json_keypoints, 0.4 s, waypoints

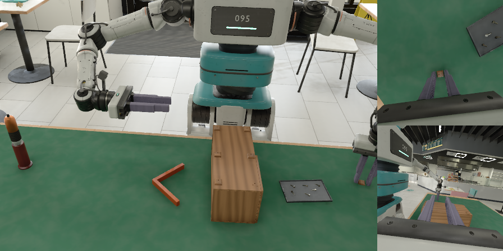R 386 -220 267, 0 100 0, 100 0 0, 34. L 384 445 15, 0 0 -100, -24 -97 0, 27. Base. Camera 1275 -68 813, -82 -8 -57, -10 99 1
{"right": {"points": [386.8, -340.4, 266.8, 359.6, -220.5, 267.2, 413.2, -220.3, 267.0]}, "left": {"points": [383.8, 444.8, 134.9, 378.1, 422.1, 14.9, 389.5, 467.7, 14.9]}, "base": [0.0, 0.0, 0.000]}

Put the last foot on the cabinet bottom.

{"right": {"points": [386.9, -340.4, 266.9, 359.6, -220.5, 267.2, 413.2, -220.3, 267.0]}, "left": {"points": [383.7, 444.0, 132.1, 381.4, 434.4, 12.1, 386.2, 453.8, 12.1]}, "base": [-0.1, 0.0, 0.000]}
